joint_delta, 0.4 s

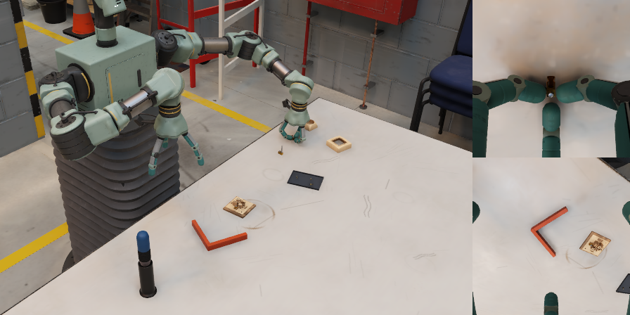R joints 99 34 -77 113 -123 129 124, 431 -136 281, 0 0 -100, 0 100 0, 142, tips 0 -82 147, 71 41 147, -71 41 147. L joints 58 73 -76 82 -126 92 79, 412 550 4, -7 3 -100, -10 99 4, 13, tips 0 14 133, 12 -7 133, -13 -7 133. Torso joints 330. Base. Camera 1406 -1093 1204, -51 65 -56, 78 62 2

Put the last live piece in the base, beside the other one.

L500500500499500500500488t500495500i496502500m506504500 B500500500
